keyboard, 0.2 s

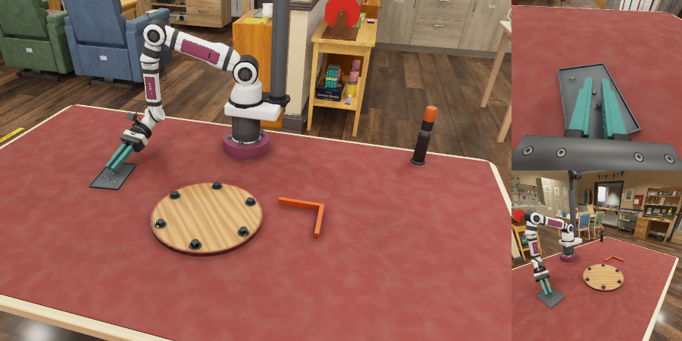R -452 691 1094, -44 37 -82, -88 0 47, 12. Camera 724, 1 54 84, 100 -1 0

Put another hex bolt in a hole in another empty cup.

> f6
